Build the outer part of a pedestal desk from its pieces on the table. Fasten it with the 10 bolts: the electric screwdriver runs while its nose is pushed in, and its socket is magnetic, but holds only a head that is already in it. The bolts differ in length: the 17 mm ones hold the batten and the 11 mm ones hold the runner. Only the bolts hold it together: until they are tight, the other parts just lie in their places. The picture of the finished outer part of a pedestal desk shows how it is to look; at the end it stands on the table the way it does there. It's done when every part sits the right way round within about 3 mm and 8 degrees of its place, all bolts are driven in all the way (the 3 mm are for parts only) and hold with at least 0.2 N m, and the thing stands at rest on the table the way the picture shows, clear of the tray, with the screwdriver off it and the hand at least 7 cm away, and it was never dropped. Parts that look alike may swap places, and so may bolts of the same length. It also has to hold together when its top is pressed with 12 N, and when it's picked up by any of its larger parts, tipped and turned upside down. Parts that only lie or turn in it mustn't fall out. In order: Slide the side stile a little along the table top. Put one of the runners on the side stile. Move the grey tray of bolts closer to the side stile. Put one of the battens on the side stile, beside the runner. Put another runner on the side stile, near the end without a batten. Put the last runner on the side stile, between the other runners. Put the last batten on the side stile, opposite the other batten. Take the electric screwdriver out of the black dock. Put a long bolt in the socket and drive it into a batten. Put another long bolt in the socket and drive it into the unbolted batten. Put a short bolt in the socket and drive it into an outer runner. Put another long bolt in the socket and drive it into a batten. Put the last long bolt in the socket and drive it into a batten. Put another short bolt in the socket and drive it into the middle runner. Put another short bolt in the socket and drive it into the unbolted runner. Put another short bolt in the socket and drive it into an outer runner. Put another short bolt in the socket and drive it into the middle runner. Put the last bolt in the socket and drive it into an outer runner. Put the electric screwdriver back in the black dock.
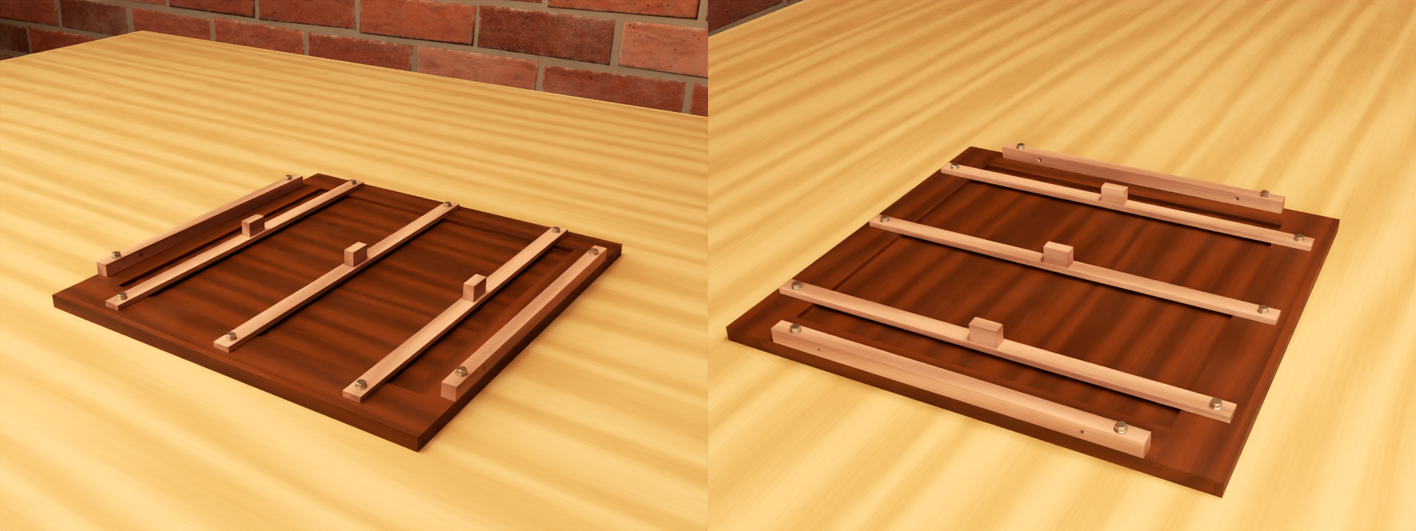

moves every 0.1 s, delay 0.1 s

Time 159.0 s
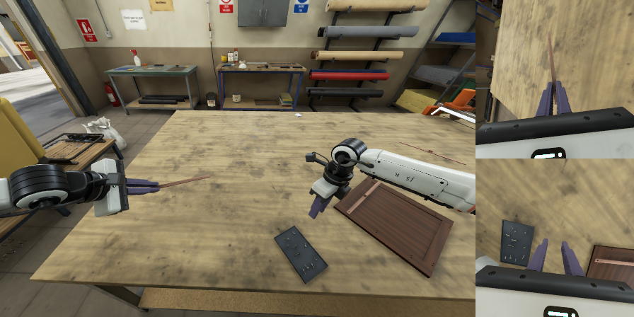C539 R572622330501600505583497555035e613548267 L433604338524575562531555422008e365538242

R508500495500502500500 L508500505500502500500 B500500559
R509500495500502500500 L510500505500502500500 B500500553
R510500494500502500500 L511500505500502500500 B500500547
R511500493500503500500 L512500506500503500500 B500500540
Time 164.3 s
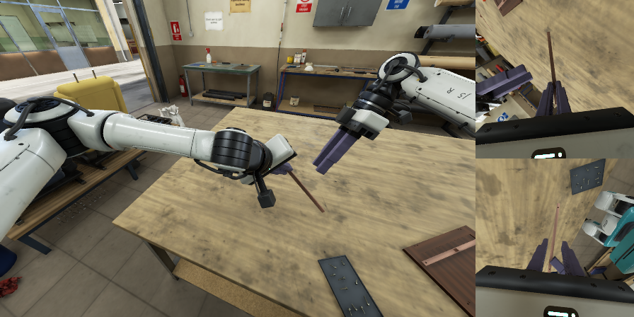C539 R561573333459589480480470407035e606530272 L539581339556563554428569495008e425531309

R500502500500500500503
R498506499
R495512498500500500493
R492517497
R491519497500500500489
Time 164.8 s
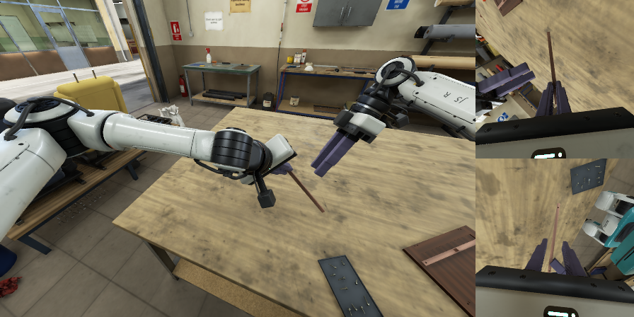C539 R560576333459589480481470407038e607532272 L539581339556563554428569495008e425531309

R493517498
R494514499500500500489
R494513499
R494512498
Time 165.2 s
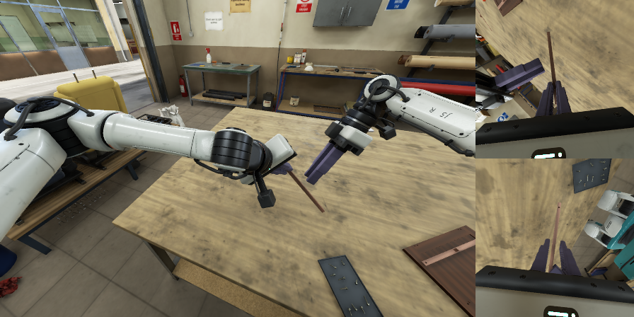C539 R556583332459589480480470407025e608535272 L539581340556563554428569495008e425531309

R496510498
R497507498
R498505499
R498503500500500500503
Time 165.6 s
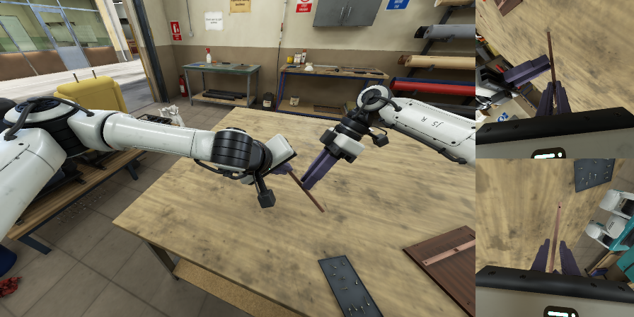C539 R554588331459589480481470407025e608537272 L539581339556563554428569495008e425531309

hold
hold
R500500500500500500472
hold
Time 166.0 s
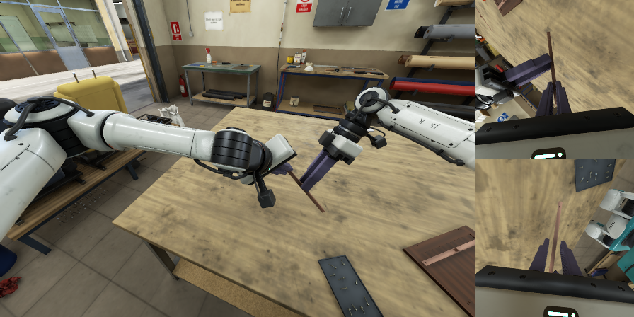C539 R554589331459589480481470407028e608538272 L539581339556563554428569495008e425531309

hold
hold
hold
hold
hold
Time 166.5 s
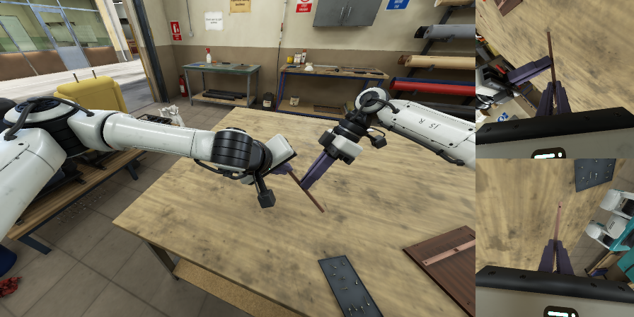C539 R554589331459589480481470407008e608538272 L539581340556563554428569495008e425531309

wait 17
L500500500500500500522
hold
hold
hold
hold
hold
L496496497
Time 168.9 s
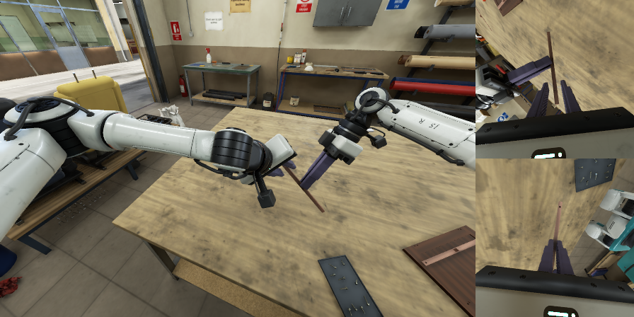C539 R554589331459589480481470407008e608538272 L539581339556563554428569495030e425531309

L489489492
L485484488
L485482486
R507502499501499499500 L489487489500500500504
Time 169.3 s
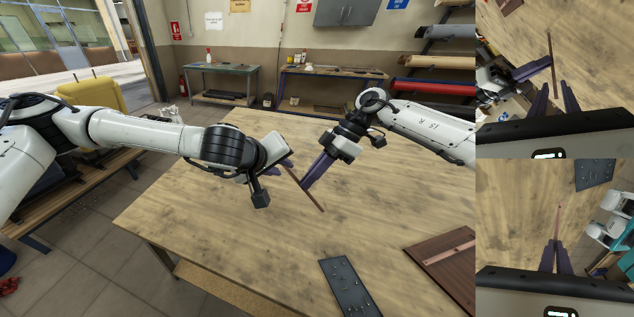C539 R554589331459589480481470407008e608538272 L535576336556563554428569495030e421529308

R518505498502498497500 L495494495
R531509496503497495500 L499499499
R544513494505495493500
R551515494505494492500
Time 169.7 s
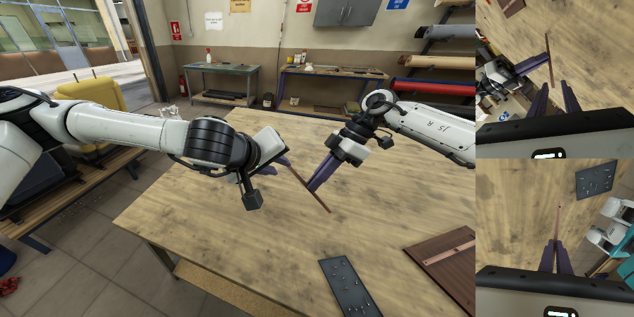C539 R561591330463591482482474405008e611538269 L532573333556563554428569495034e418527306

R551515494505494491500
R551515494505494490500
R552515493504493491500
R552514493504493491500
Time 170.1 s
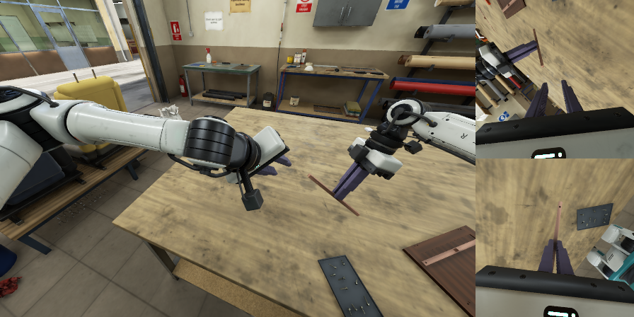C539 R584597327477596487488484402008e619538261 L532573333556563554428569495034e418527307

R551515492504494490500
R550514493504494490500
R551513494504494491500
R552513494503494491500
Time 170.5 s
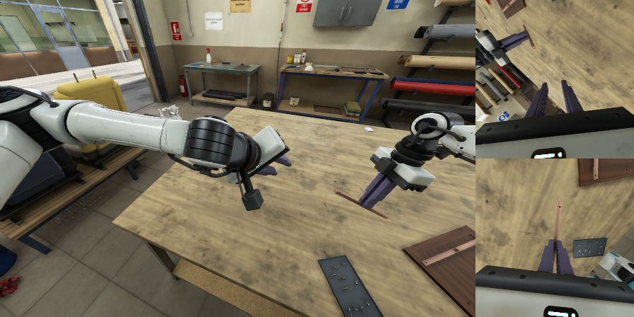C539 R606604324492599491497491400008e625539254 L532573333556563554428569495034e418527307

R552514492503493490500
R552514492503493490500
R552514492503494490500
R552515493503494490500
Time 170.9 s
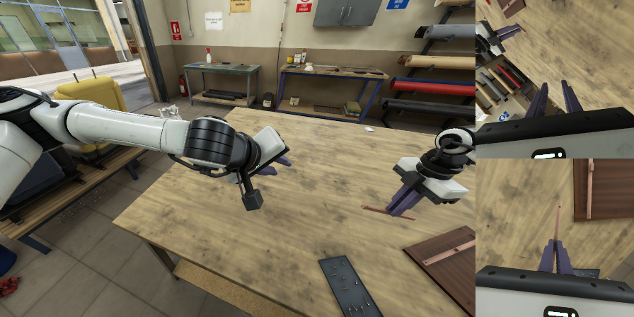C539 R629610320507600496506496400008e629540247 L532573333556563554428569495034e418527307

R552515494503493490500
R552514494502494490500
R552513494502494490500
R551513494502494490500e503501492
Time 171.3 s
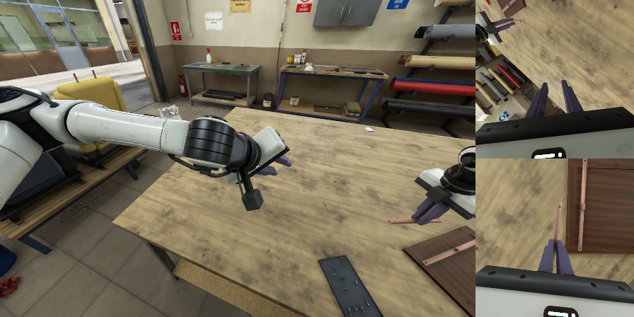C539 R652616317521598501516498401008e631542242 L532573333556563554428569495034e418527307

R550512494502493489500
R544513496502494490500
R534519496501496493500
R521522497501498496500
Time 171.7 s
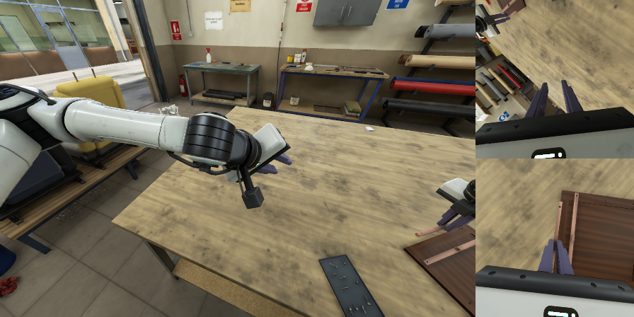C539 R674621315535593506525497403008e632543240 L532572333556563554428569495034e418526306

R508519499
R501512500500500499500
hold
hold
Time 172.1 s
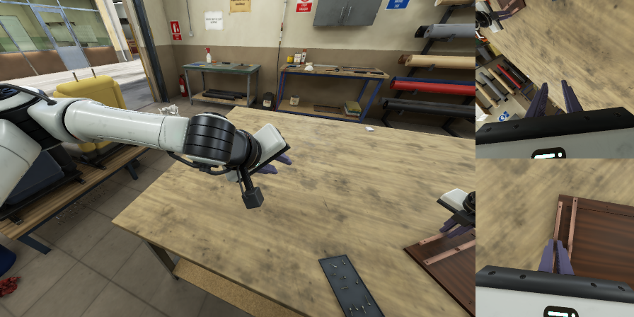C539 R679629314539592507526496404008e631547241 L532572333556563554428569495034e418526306

hold
R500500500
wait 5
R499502501
R499504501
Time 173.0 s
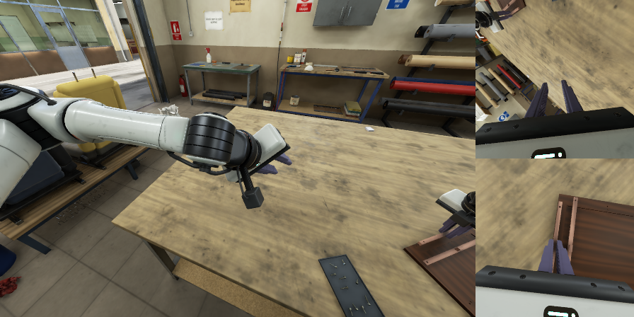C539 R679630314539592507526496404008e631547241 L532572333556563554428569495034e418526306

R500506500
R501507500
R500506500
R500503500
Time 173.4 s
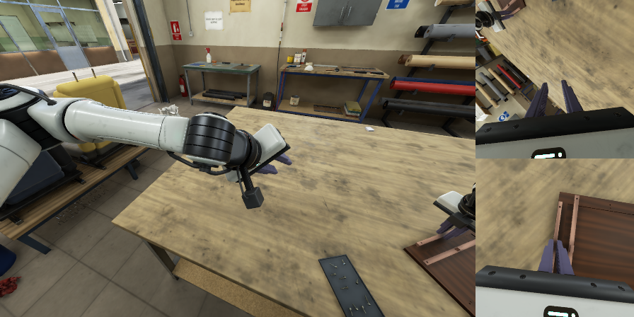C539 R679632314539592507526496404008e631548242 L532572333556563554428569495034e418526306

R500502500500499499500
R500502500
R500502499
R500503500
R500503500500500500500
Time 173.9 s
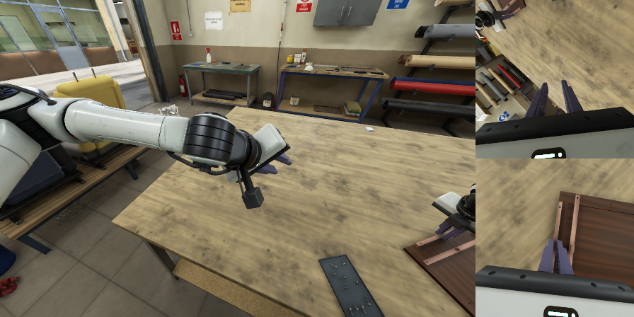C539 R679633314539592507527496404008e631548242 L532572333556563554428569495034e418526306

hold
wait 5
R500503500500500500514
hold
hold
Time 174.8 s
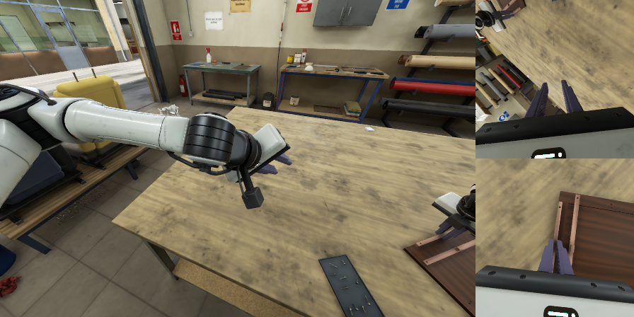C539 R679633314539592508527497404008e631548242 L532572333556563554428569495034e419526307

hold
hold
R500494500
R500487500500500500506
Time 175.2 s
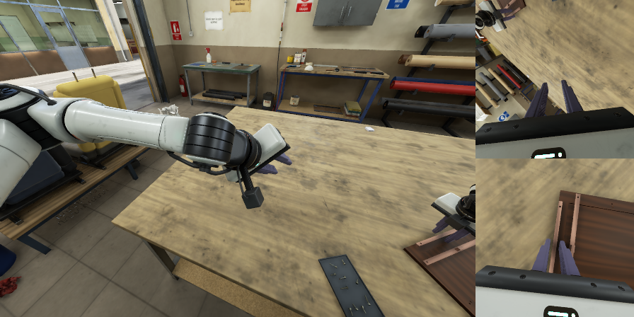C539 R679634314539592508527496404022e631549242 L532572333556563554428569495034e418526306

R501480500
R500474500500500500506
R500469500
R499465500
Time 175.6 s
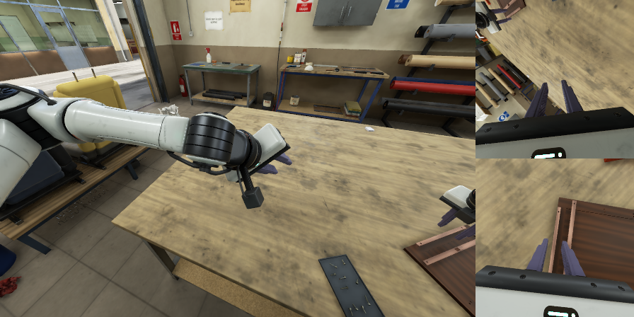C539 R679624314539592508527497404034e632545240 L532572333556563554428569495034e418526306

R499473500
R499488500
hold
hold
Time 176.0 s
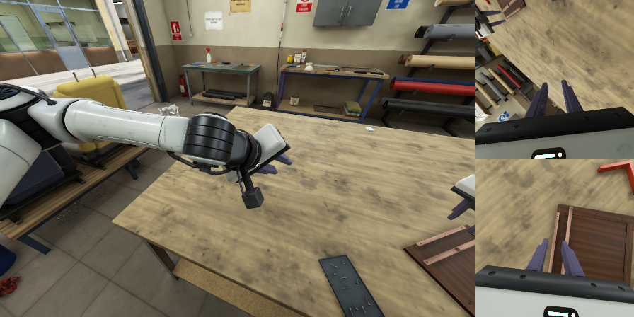C539 R678614314539592508527497404034e633541238 L532572333556563554428569495034e418526306

hold
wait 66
B500500501
R499500502 L499500500 B500500505
R496500507500499500500 L495500501500499500500 B500500511
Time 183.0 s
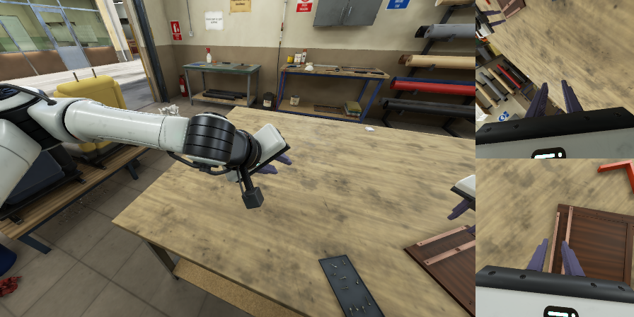C539 R678615314539592508527496404034e633541237 L532572333556563554428569495034e419526307

R492500513500498500500 L491500503500498500500 B500500519
R489500518500497500500 L488500504500497500500e492496497 B500500526
R488500519500497500500 L486500504500497500500 B500500533
R488500519500497500500 L487500503500497500500 B500500540
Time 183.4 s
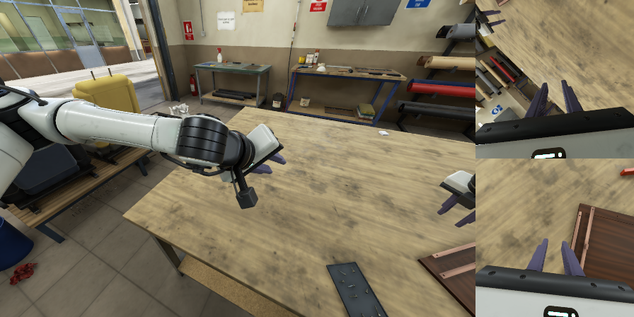C539 R675615320539592509530497405034e632542240 L528572334554563556428569492034e417526307

R488500519500497500500 L487501502500497500500 B500500546
R488499518500497499500 L488500502500497500500 B500500551
R489499516500497499500 L488500503500497500500 B500500557
R490499514 L489499502500497500500 B500500562
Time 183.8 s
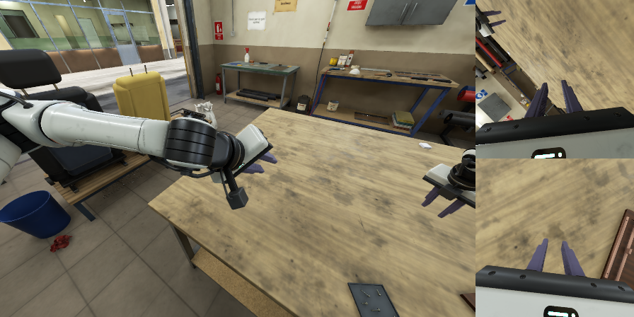C539 R669615328539592511535496406034e629543246 L522573335552563558429569489034e414526306

R490500514501498500500 L490500502 B500500566
R491500513501497500500 L491500502500498500500 B500500570
R491500512 L492500501500498501500 B500500574
R492500510500498500500 L492500501500498500500 B500500577
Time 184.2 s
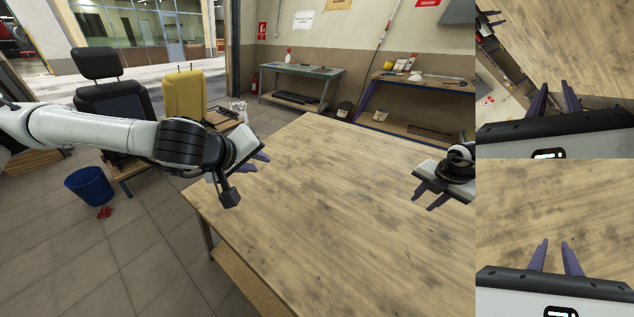C539 R665615334538592512538497407034e626543249 L518572336550563560429569487034e411527305

R493500508 L493500501500498500500 B500500579
R495499507500499499500 L495500500 B500500580
R496499505 L497500500500499500500 B500500581
R498500503 L498500500 B500500582
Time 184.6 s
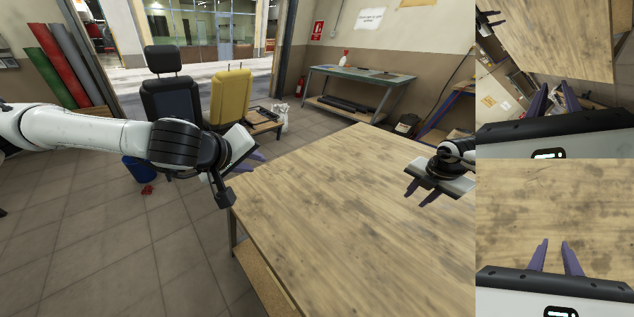C539 R662615338538592513540496408034e624543253 L515572337548563561429569485034e409527304

R499500502 L498500500 B500500581
B500500580
R501500499 L501500500 B500500579
R503500497 L503500499 B500500576
